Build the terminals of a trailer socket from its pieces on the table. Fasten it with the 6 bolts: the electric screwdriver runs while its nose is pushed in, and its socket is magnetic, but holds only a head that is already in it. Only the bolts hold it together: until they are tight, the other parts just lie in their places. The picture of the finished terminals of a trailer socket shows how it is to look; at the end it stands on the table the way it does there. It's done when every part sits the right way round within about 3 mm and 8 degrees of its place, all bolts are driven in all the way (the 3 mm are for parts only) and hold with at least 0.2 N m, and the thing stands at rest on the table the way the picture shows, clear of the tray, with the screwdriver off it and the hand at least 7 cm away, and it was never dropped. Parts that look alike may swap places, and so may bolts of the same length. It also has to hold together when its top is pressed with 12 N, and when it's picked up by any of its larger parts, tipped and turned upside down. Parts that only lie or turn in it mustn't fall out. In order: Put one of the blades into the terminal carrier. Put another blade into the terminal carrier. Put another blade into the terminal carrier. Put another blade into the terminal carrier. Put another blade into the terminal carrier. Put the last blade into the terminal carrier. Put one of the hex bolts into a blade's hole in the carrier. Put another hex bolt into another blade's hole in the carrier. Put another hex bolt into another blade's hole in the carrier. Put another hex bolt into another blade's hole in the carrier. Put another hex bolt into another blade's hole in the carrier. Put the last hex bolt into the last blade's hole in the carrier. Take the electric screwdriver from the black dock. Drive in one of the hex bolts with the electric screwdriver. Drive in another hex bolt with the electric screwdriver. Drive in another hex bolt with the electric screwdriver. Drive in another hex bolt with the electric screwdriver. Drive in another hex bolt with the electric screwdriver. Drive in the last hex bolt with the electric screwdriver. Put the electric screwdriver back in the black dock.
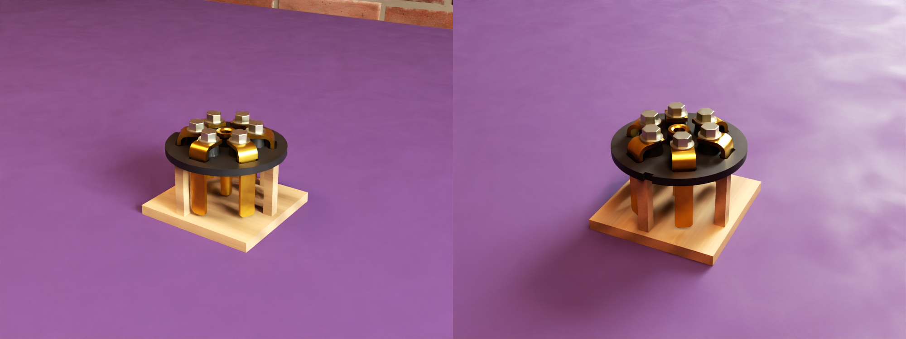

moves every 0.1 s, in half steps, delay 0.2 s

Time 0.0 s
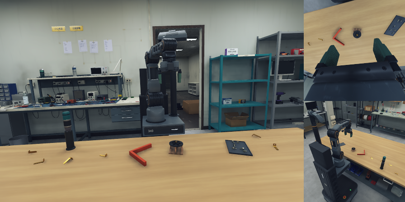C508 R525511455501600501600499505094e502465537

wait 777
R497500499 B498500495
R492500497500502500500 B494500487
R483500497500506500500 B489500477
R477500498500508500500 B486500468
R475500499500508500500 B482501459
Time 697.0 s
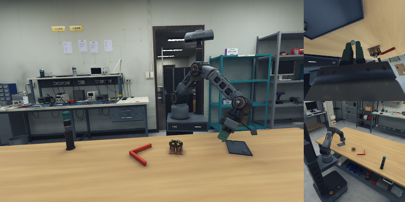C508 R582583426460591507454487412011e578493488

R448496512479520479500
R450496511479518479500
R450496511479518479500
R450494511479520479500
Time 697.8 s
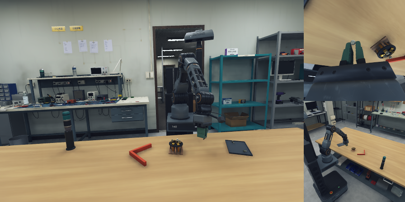C508 R560581431492598484426483435011e559477501

R448494512479518479500
R445494511482518480500
R450494511482518482500
R453496509483516484500
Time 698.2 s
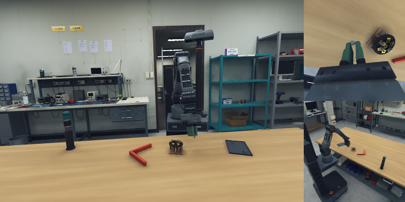C508 R549580433504595469416487448011e552473508

R454496511486514485500
R453494509486512485500
R452494510484512485500
R447496510484512485500
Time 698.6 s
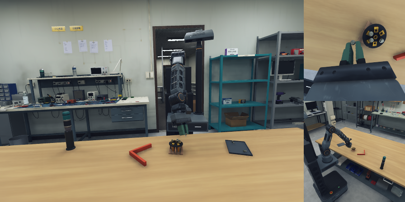C508 R538579435512590457409493460011e547472512

R448500507487510486500
R452508501490510489500
R465514497492508493500
R483516493
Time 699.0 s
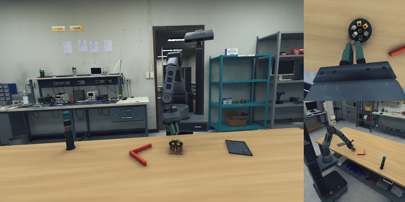C508 R527578436517583446405499468011e542472513

R496514491
R501510493500500500500
hold
hold
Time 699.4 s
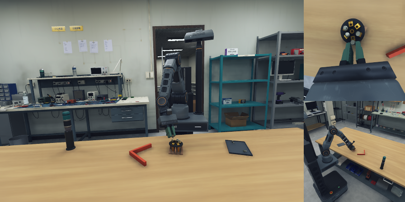C508 R524581435518581444405500470011e538474510

R500500500
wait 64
R501500497
R502502495
R504502494
R503502492
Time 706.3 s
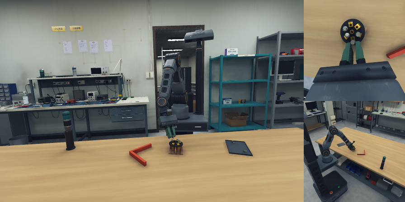C508 R524582434518581444404500470011e538474509

R503502492
R501502493
R502500495499502498500
hold
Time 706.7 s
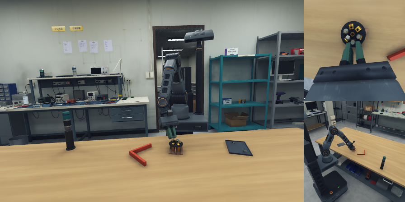C508 R524582433518581444404500470011e538475508

R501500497
hold
hold
hold
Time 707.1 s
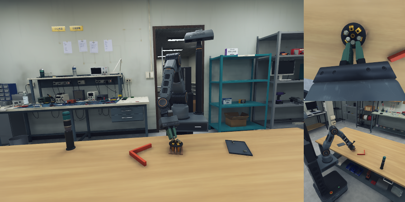C508 R525582432518581443404501471011e538475507

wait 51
R500502500
hold
R500502500
R500502500
R500504500
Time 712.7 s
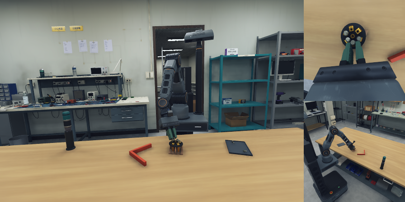C508 R525583432518581443404501471011e538475507

hold
R500502500
R502504499
R502504499
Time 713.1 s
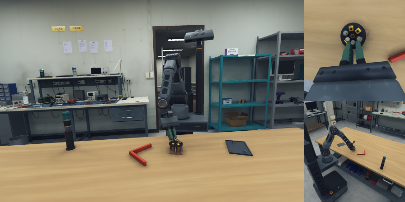C508 R525583432518581443404501471011e538476507

R500504500
R500504500
R500506500
hold
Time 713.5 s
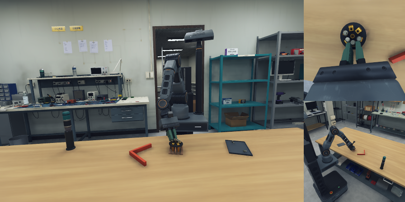C508 R525584432518581443404501471011e538476506

R500502500
R500500500
hold
hold
